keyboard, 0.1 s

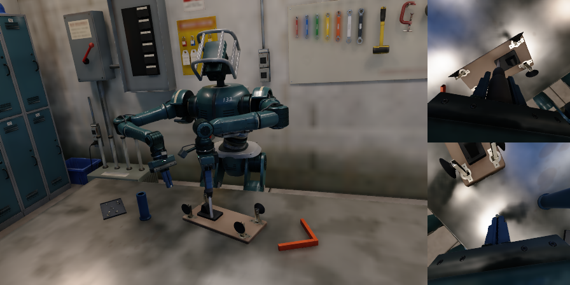R -251 588 1218, 22 94 -25, -77 0 -64, 2. L -70 507 1041, -1 100 -1, -17 1 99, 36. Base. Camera 677, -3 32 95, 100 10 0

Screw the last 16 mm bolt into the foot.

R> x2 L> x36
